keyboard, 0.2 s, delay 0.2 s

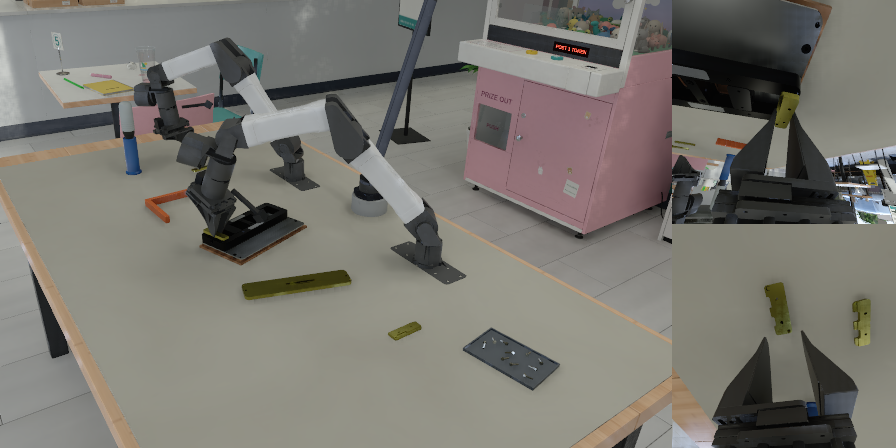R -458 675 1872, 11 99 8, 63 -1 -78, 42. L -260 667 1258, -32 92 24, -59 0 -81, 19. Camera 723, 1 45 89, 100 -3 0

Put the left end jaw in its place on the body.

L> a2 x10
